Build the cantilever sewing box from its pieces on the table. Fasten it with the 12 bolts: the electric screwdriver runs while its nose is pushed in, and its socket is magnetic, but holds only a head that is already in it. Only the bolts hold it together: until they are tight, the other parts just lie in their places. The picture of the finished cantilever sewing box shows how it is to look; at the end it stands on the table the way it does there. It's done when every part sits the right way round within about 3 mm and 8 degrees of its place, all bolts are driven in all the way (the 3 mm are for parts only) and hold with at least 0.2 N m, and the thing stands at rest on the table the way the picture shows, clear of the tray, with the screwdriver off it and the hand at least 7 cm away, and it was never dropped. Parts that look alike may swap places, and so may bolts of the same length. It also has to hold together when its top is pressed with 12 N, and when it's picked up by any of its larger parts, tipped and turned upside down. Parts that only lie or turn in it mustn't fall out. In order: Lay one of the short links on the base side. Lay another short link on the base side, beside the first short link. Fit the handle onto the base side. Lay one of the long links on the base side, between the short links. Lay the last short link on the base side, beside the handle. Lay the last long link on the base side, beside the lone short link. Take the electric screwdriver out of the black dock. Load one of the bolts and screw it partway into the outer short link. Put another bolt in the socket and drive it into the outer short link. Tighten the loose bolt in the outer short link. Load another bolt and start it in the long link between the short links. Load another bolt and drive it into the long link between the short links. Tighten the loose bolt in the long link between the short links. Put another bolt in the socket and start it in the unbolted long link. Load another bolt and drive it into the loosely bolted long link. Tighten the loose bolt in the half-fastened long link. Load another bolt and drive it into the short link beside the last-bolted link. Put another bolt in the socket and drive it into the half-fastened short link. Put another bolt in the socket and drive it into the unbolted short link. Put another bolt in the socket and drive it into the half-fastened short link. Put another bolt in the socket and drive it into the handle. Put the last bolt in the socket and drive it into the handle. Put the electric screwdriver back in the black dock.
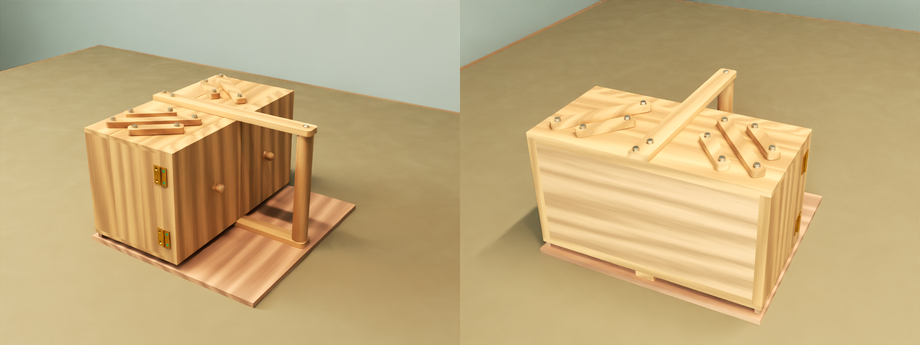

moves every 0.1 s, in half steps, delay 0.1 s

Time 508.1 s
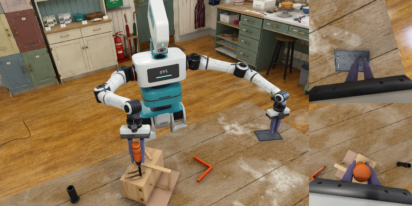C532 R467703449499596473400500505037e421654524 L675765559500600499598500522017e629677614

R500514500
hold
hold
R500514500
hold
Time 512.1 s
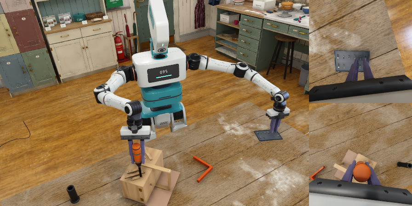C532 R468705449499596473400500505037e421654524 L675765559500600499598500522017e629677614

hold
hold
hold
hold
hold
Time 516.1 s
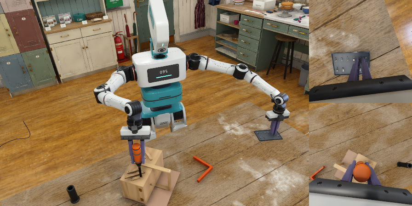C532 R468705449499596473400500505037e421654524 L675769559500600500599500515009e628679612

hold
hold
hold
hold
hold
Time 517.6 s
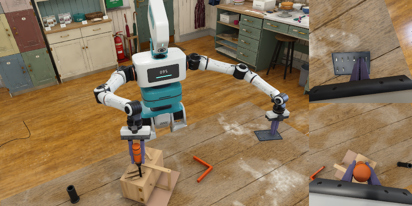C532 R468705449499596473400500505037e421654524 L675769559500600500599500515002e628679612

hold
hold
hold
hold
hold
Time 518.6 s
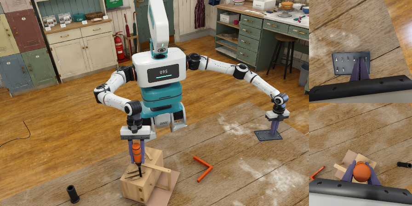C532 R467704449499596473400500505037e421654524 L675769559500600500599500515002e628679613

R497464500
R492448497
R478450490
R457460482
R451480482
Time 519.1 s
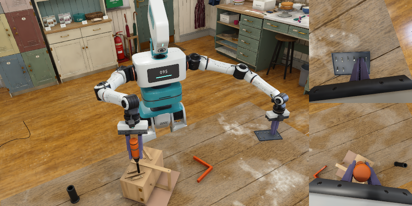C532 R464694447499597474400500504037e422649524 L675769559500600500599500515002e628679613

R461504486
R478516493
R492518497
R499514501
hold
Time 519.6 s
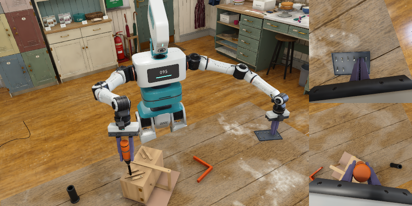C532 R456697444499597474400500505037e419651525 L675769559500600500599500515002e628679613

hold
hold
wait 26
R500500500
R503508503
R502516506
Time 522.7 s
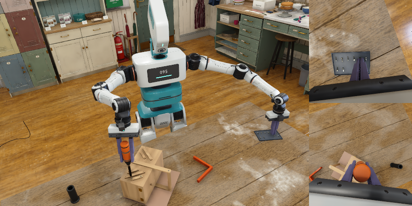C532 R456698445499597474400500505037e419651525 L675769559500600500599500515002e628679613

R501518504
R499518501
R500512500
R500506500
R501504499
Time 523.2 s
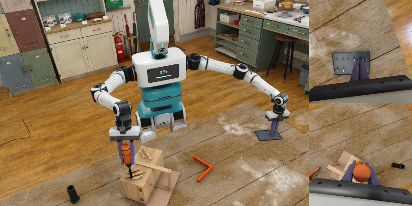C532 R457702445499597474400500505037e417653525 L675769559500600500599500515002e628679613

R501506499
R501506501
R501508501
hold
hold
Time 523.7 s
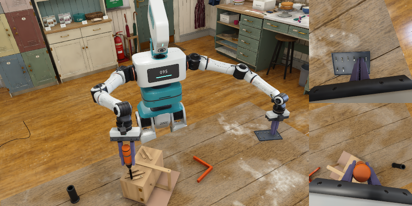C532 R457703445499596473400500505037e417654525 L675769559500600500599500515002e628679612

hold
R501506499
hold
hold
hold
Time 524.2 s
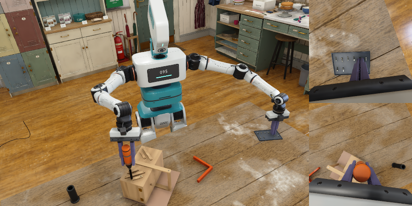C532 R457703445499596474400500505037e417654525 L675769559500600500599500515002e628679612

hold
hold
R500508500
R500510500
R500512500
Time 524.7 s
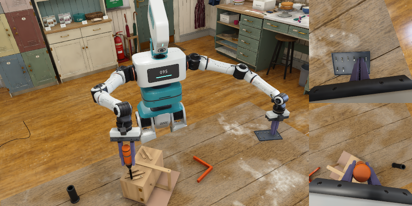C532 R457704445499596474400500505037e417654525 L675769559500600500599500515002e628679612

hold
R501512499
hold
R501512499
hold
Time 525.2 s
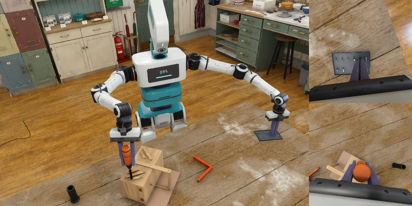C532 R457704445499596474400500505037e417654525 L675769559500600500599500515002e628679612

R500514500
hold
R501514499
R501514499
hold
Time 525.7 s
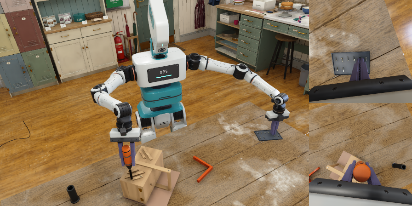C532 R457704445499596474400500505037e417654525 L675769559500600500599500515002e628679612

R500514500
hold
R501516499
hold
hold
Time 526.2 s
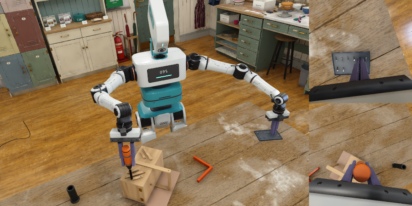C532 R457705445499596474400500505037e417655525 L675769559500600500599500515002e628679612

hold
hold
hold
hold
hold
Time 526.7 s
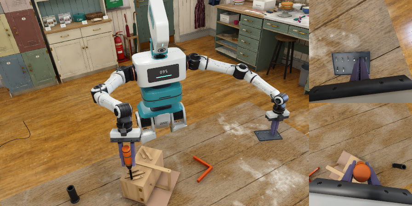C532 R457705445499596474400500505037e417655525 L675769559500600500599500515002e628679612

hold
hold
R500514500
hold
R501514499
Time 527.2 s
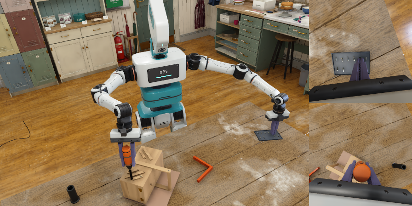C532 R457705445499596473400500505037e417655525 L675769559500600500599500515002e628679612

hold
R501516499
hold
hold
hold
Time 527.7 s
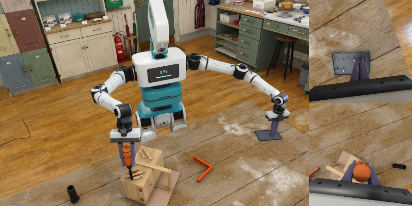C532 R457705445499596473400500505037e417655525 L675769559500600500599500515002e628679612

hold
hold
hold
hold
hold
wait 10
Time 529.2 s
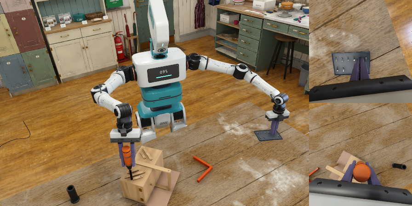C532 R457705445499596474400500505037e417655525 L675769559500600500599500515002e628679612

hold
hold
hold
hold
hold
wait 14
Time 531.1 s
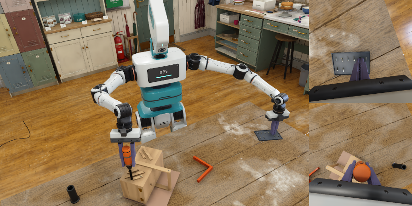C532 R457705445499596473400500505037e417655525 L675769559500600500599500515002e628679612

hold
hold
hold
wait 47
R501506499 L500488500
R501494499 L499468499
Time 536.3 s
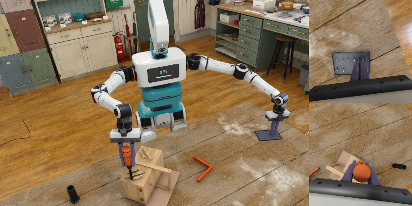C532 R457705445499596474400500505037e417655525 L675769559500600500599500515002e628679613

R503482500 L486456494499512501500
R503474500 L469454490498530504500
R518458508503500495500 L457464485496544504500
R537456521506502489500 L451476482496552504500
R563472532512500484500 L449484479494556505500
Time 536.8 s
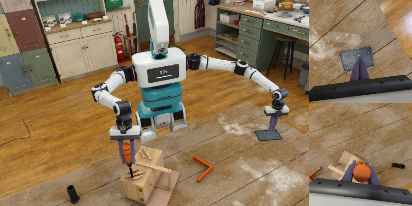C532 R459698446501597476400503505037e420651524 L668758556499600498599501490002e630674620

R584492540517500477500 L449486479494556505500
R596506548519500473500 L447486480493554504500
R599508554520500471500 L447486480493554504500
R599506554521500473500 L447484480493556504500
R601504550521500473500 L449484479491556502500
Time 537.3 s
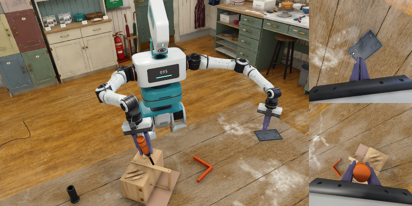C532 R484698459524597492403525508037e426654523 L654754550493600494580502440002e631673622

R602504551523500472500 L449484479490554501500
R599502554523500472500 L446484478490554501500
R599500554521500473500 L446484478490556501500
R599500554523498474500 L449482479490556501500
R596502551523498474500 L449482479490554501500
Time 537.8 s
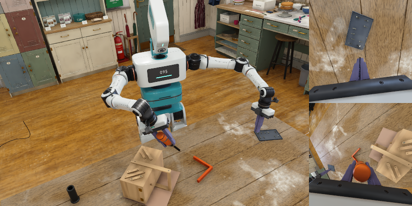C532 R511699474548587513413546515037e434661521 L640749544489599490538495408002e631672623

R592504546521500476500 L449482479489554499500
R582504544518500478500 L447482477487554498500
R573504542517498483500 L447484477487554498500
R559510536511498488500 L447484480487554498500e499494490
R548518530506500492500 L447484480486554499500
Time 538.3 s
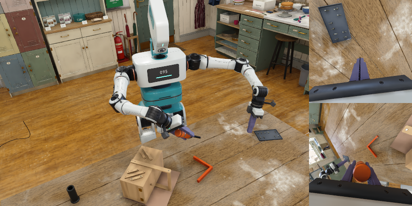C532 R534701486563572529422558524037e443669522 L625745537484598486487484402002e631672621

R533518525 L446486481486554499500
R519514518501500499500 L444486483485554498500
R508506509 L446484481485554495500
L447482480485552495500
L446480478483552496500
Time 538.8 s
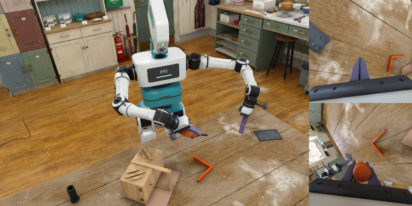C532 R541705491565570530424560525037e443672522 L610740531479596482439473425002e630672618

R500498500 L446482478483554496500
L447482480483552496500
L449482479482552495500
L449482479481552493500
L447484480481552493500e496496477
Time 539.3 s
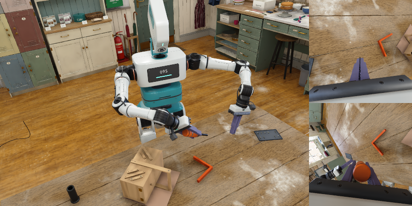C532 R541705491565570530424560525037e444672522 L595735525474594478410468470002e629673613

L445486480481552493500
L445484480481552493500
L447484480479552492500
L449486479479550492500
L447486480479550492500
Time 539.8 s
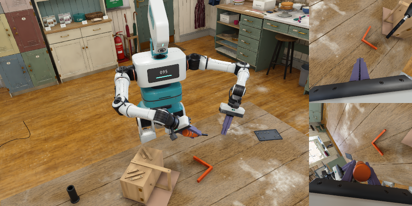C532 R541705491565570530424560525037e444672522 L580731519470592475406475523002e627674606

L447484480478550490500
L450482480478548490500
L454484482479544492500
L461488484482538492500
L470490487486530494500
